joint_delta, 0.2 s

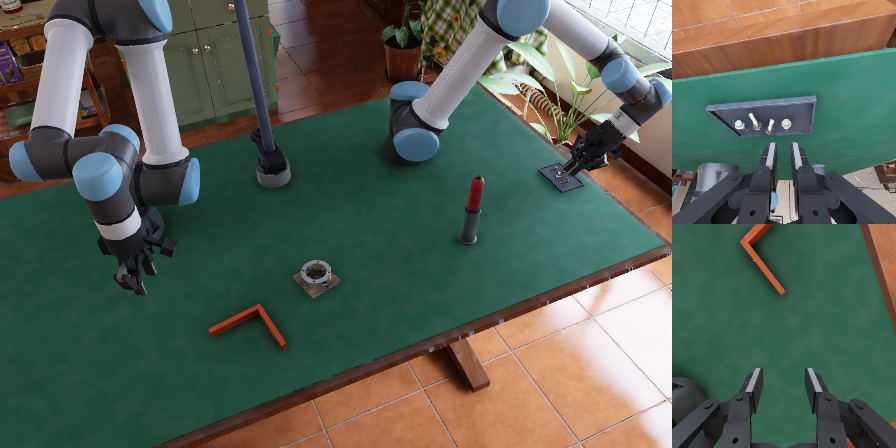R joints -18 -17 126 109 90 -78, 430 -400 962, 1 0 -100, 87 -50 0, 46. L joints -68 30 96 85 82 10, 388 777 817, -11 -64 -76, 99 -16 0, 16. Camera 1264 -281 1825, -66 25 -71, 38 92 -4

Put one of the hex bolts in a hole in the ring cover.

L500505500505497504500
